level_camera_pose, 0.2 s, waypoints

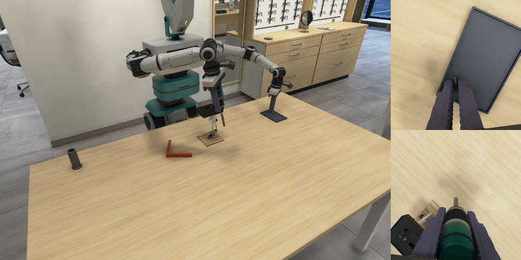R 95 502 1007, 20 97 12, -44 19 -88, 34. L 477 769 1460, -4 100 3, -49 0 -87, 10. Base. Camera 784, -2 53 85, 100 3 0
R524626502520597512456519412034 L619692615496600503451500413010 B500500500

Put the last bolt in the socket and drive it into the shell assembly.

R524625502520597512456519412024
